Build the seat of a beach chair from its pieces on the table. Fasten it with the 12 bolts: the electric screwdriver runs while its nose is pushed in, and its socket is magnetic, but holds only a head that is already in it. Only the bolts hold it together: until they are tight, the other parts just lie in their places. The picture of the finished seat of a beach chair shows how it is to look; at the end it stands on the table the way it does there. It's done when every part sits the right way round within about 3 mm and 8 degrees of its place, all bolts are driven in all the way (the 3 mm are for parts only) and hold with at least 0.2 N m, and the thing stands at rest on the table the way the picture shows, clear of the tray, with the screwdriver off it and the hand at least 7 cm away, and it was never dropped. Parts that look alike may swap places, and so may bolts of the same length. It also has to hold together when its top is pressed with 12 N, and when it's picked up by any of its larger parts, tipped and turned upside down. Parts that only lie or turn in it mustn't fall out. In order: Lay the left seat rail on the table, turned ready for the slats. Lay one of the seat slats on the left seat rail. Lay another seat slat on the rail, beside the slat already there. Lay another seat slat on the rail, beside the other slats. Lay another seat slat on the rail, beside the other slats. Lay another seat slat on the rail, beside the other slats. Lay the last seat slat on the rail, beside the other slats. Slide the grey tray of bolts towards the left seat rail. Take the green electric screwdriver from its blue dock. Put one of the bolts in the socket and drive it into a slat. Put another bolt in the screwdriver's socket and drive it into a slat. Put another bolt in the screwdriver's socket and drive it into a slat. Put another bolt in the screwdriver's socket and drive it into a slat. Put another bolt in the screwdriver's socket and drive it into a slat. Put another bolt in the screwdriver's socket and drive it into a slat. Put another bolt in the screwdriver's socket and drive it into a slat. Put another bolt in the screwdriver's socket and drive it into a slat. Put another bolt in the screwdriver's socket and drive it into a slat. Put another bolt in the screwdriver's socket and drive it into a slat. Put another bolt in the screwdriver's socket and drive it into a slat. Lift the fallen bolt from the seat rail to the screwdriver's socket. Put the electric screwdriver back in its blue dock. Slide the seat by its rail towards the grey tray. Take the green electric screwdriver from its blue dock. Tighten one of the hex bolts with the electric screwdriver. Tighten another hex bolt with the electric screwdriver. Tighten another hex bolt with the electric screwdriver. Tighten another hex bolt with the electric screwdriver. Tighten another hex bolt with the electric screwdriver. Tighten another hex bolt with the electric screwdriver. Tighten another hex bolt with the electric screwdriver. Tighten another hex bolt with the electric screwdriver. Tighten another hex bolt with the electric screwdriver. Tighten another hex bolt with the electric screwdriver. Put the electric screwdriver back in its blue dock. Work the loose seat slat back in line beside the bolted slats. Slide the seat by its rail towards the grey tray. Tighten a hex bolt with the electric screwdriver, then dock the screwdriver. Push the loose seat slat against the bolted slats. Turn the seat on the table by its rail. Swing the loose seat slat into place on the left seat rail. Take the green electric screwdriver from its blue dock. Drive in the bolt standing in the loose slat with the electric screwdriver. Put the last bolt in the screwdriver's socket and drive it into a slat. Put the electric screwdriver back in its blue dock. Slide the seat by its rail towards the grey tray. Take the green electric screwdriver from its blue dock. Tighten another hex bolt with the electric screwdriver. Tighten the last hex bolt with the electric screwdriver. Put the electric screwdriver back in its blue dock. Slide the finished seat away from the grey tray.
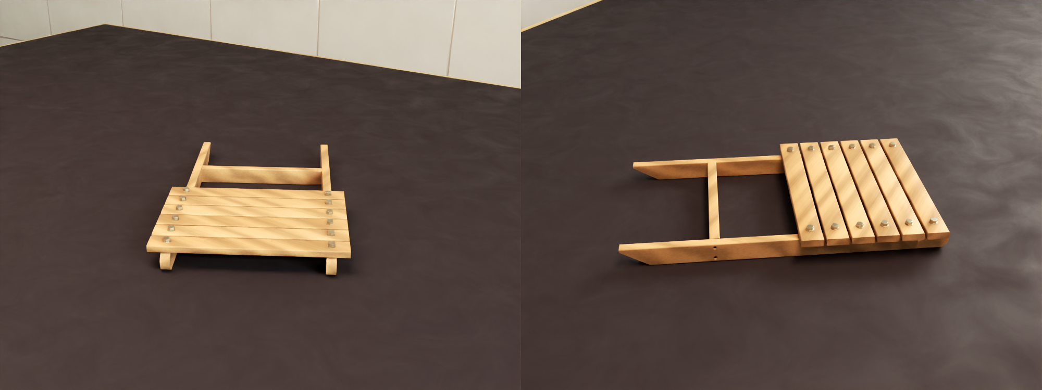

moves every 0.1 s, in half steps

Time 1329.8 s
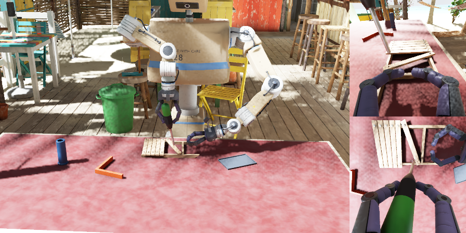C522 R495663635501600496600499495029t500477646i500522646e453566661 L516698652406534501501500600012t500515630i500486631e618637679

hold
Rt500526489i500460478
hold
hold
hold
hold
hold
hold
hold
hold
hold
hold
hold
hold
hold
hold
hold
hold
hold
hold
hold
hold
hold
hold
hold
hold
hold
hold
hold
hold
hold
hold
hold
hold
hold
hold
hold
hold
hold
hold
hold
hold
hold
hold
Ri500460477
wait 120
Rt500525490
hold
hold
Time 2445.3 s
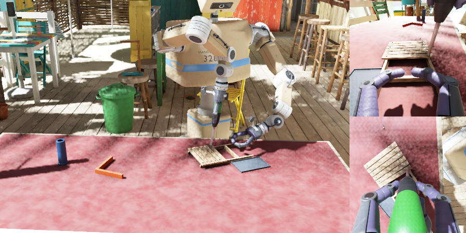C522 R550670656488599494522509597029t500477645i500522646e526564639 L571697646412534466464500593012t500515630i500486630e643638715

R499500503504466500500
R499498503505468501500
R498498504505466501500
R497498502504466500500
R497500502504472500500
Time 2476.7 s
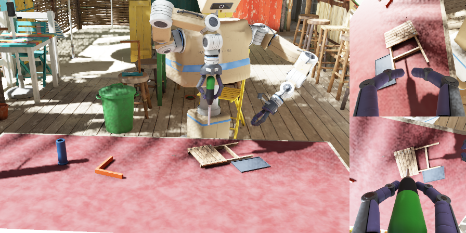C522 R539634632500600500600500504028t500477645i500522646e487549636 L597679659434570474495530595012t500515630i500486630e671615723

R467496395498556501500 L581482548489546437500
R467498395498556501500 L584482546493548437500
R467500395498552501500e509514492 L585484548499550438500e497422467
R469500398498546501500 L585484548503550441500
R472500412496536500500 L585484548507548448500e491428473
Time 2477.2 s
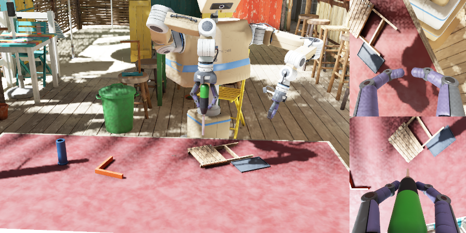C522 R531634605500600501591501458028t500477645i500522646e487553633 L619676671472595489549525584012t500515630i500486630e674596718

R477502428496526500500e530516492 L583484547509542456500e490422478
R485506451497518502500 L572488541510532466500e489426485
R494506469497510502500 L560488532508526474500e490438490
R498510489498504501500 L546496527506516483500
R501496497 L533490518505510488500
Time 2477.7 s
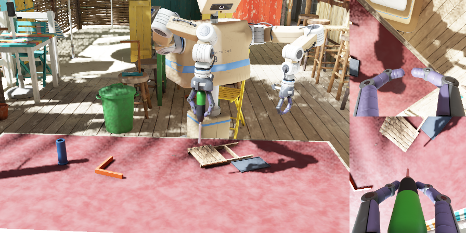C522 R527637592500600501583501445028t500477645i500522646e491556632 L636674680496600498573504568012t500515630i500486630e673581717

L519496512
hold
L499498503500500500500
hold
hold
B499496497
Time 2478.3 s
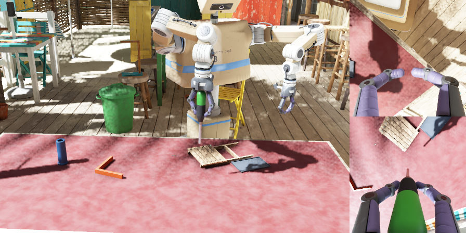C522 R528637592500600500583500445028t500477645i500522646e491556632 L640673682500600500575500566012t500515630i500486630e673580717

B495487488
B490475476
R488498503 B485464466
B481455458
B479450453
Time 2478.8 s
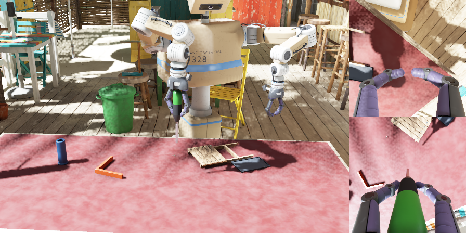C522 R499637594499600500578500437028t500477645i500522646e465556637 L619673673500600500581500558012t500515630i500486630e655580704

B479449453
B480452455
B483458461
B487467469
B492480481
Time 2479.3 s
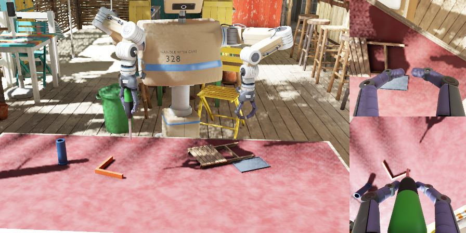C522 R454637602500600500568500427028t500477645i500522646e429556649 L584673662500600500589500546012t500515630i500486630e626580689

B497490490
B499487489
B497475479
B495462467
B494451457
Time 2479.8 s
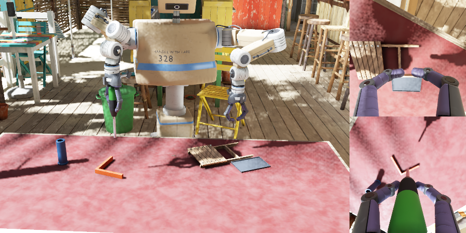C522 R435636606499600500562501422028t500477645i500522646e411556655 L569674657499600500592501540012t500515630i500486630e610580680

B493445452
B492443451
B493445452
B494453458
B495464469
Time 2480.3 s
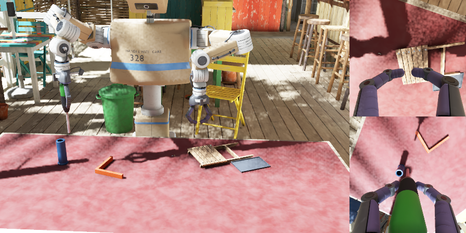C522 R384637619500600500548500413028t500477645i500522646e371556671 L526673647500600500597500524012t500515630i500486630e572580662

B497478481
hold
hold
hold
hold
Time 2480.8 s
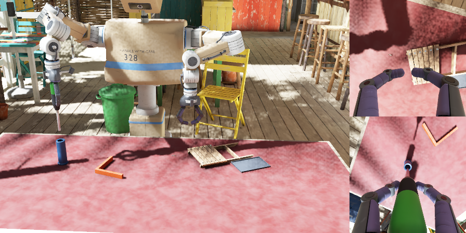C522 R377637622499600500546501411028t500477645i500522646e364556675 L519673646499600500598501520012t500515630i500486630e565581660

hold
hold
hold
hold
hold
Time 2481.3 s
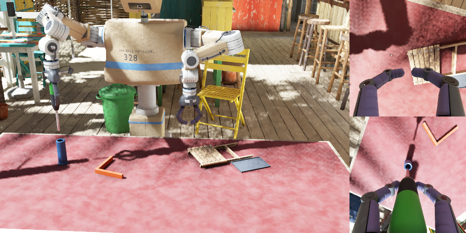C522 R376637623500600500546500411028t500477645i500522646e364556675 L518673646500600500598500520012t500515630i500486630e564580660

hold
hold
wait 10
R502504503
R502522503
R502542503
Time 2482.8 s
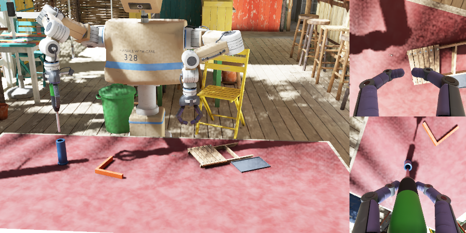C522 R376639623500600500546501411028t500477645i500522646e364558675 L518673646500600500598500520012t500515630i500486630e565580660

R499554503
R499562505
R501566506
R503568505i500461478
R504566502
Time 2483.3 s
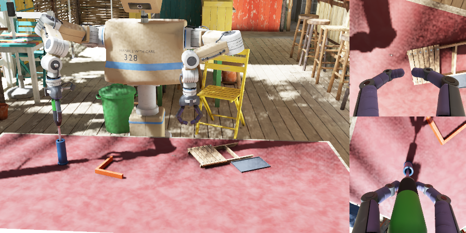C522 R376657623500600501546501411028t500477645i500522646e361568672 L518673646500600500598500520012t500515630i500486630e565580660

R504562502
R502560503
R502550503
R502536503
R502522503
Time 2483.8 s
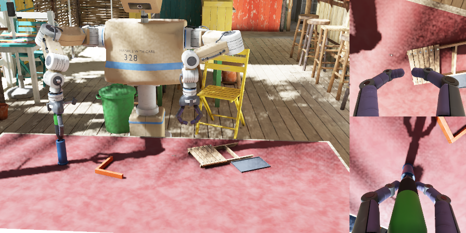C522 R377672623500600501546501411028t500477645i500522646e361577669 L518673646500600500598500520012t500515630i500486630e565580660

hold
hold
hold
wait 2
R501496502
R501500502
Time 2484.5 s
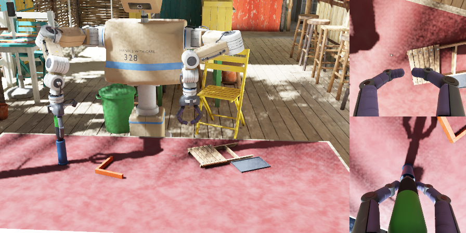C522 R377674623500600500546500411028t500477645i500522646e361578669 L518673646500600500598500520012t500515630i500486630e565580660

R499502503
R499502503
R499500503
R501500502
R502500503
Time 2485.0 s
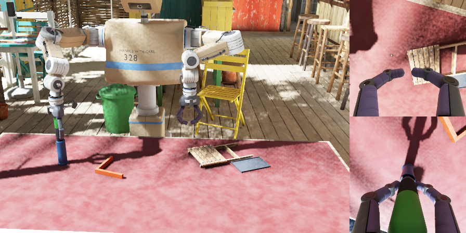C522 R376675622500600500546500411028t500477645i500522646e361579669 L518673646500600500598500520012t500515630i500486630e565580660

R502498503
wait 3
R502500503t500524490i500464481
Rt500511497i500482494
Rt500499500i500500501
Rt500497500i500502500
Rt500496500i500504500
Rt500488500i500513500
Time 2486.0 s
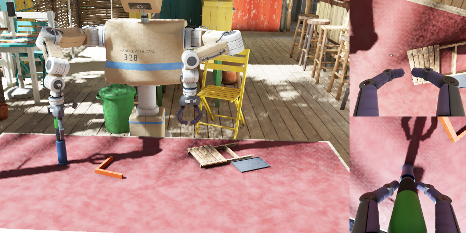C522 R377675622500600500546500411034t500474646i500524646e362579669 L518673646500600500598500520012t500515630i500486630e564580660

Rt500483500i500518500
Rt500488500i500514500
Rt500495500i500507500
hold
hold
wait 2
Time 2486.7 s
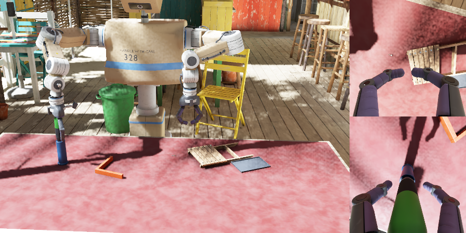C522 R377675622500600500546500411064t500459646i500540647e362580669 L518673646500600500598500520012t500515630i500486630e564580660

R499484503
R500460504
R500436504
R498422504
R499418503
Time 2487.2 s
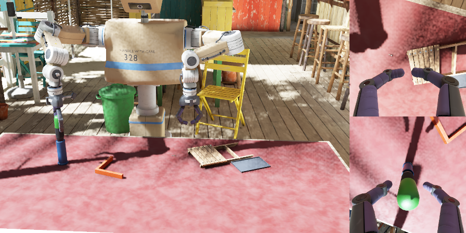C522 R376662622500600500546500411064t500459646i500540647e360573671 L518673646500600500598500520012t500515630i500486630e565580660

R501416502
R502424503
R502432503
R502446503
R502460503500500500500
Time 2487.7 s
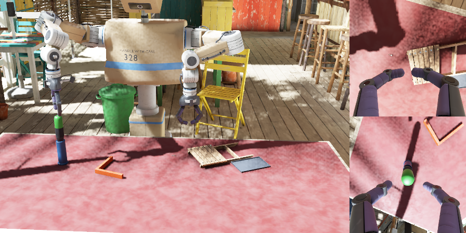C522 R377645623500600500546500411064t500459646i500540647e361563673 L518673646500600500598500520012t500515630i500486630e564580660

R500474504
hold
hold
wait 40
Lt500501501i500499501
Lt500510509i500489510
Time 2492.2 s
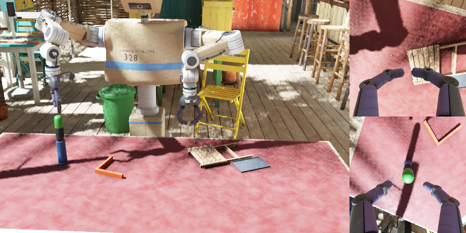C522 R377643623500600500546500411064t500459646i500540647e362562674 L518673646500600500598500520012t500515630i500486630e564580660

Lt500529517i500468518
Lt500547515i500450515
Lt500544507i500452506
Lt500528500i500469499
Lt500516497i500485497
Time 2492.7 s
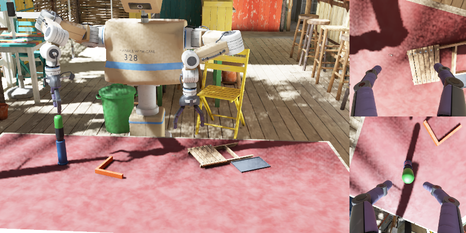C522 R377643623500600500546500411064t500459646i500540647e362562674 L518673646500600500598500520119t500567648i500432648e564580660

Lt500508498i500494499
hold
hold
hold
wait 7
Rt500501500i500499500
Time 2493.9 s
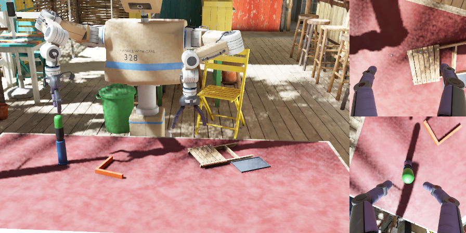C522 R377643623500600500546500411064t500459646i500540647e362562674 L518673646500600500598500520126t500575646i500426647e564580660

R507506512t500505500i500495500
R518520527t500506500i500494500
R532538544t500512500i500488500
R543550558t500512500i500488500e477522504
R550556566t500512500i500488500
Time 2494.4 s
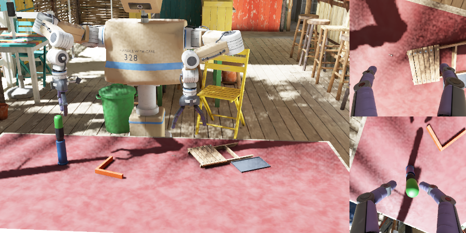C522 R382651630499600500546500411043t500471646i500530647e357565675 L518673646500600500598500520126t500575646i500426647e565580660

R552560569t500509500i500492500
R552560569t500505500i500495500
R550558566t500505500i500495500
R545554562t500505500i500495500
R540546553t500505500i500495500e514524485
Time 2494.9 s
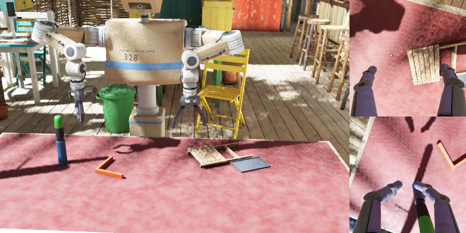C522 R395666646499600499546500411022t500482646i500520647e355574673 L518673646500600500598500520126t500575646i500426647e564580660

R533534541t500505500i500495500
R525524532t500505500i500495500
R512514521t500505500i500495500
Rt500505500i500495500
R500498504t500505500i500495500
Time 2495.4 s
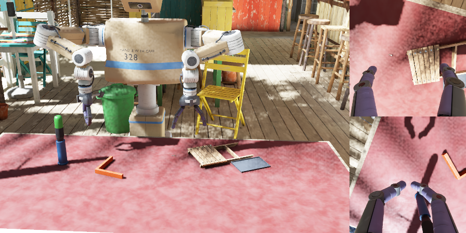C522 R400673653500600499546500411007t500489646i500513647e358577671 L518673646500600500598500520126t500575646i500426647e564580660

Rt500505500i500495500
Rt500505500i500495500
Ri500495500
Rt500501499i500497499 B500505503
Rt500509496i500487494 B501518510
